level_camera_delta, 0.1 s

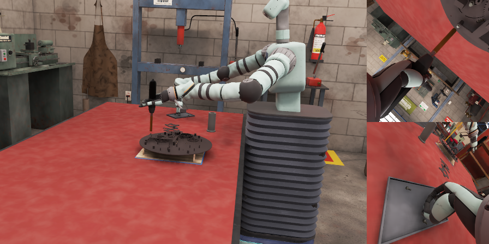R -1 501 2105, 0 100 1, -9 1 -100, 0, tips 15 35 89, 16 46 90, 5 38 53. L -152 306 1463, -76 16 -63, 59 -23 -77, 0, tips 15 -58 96, 18 -62 105, 4 -32 101. Base. Camera 501, 1 25 97, 100 -5 0

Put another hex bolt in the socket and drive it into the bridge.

R501497500t500503498i500496499m500500500 L501493504501501500500t504479483i499508499m501505497
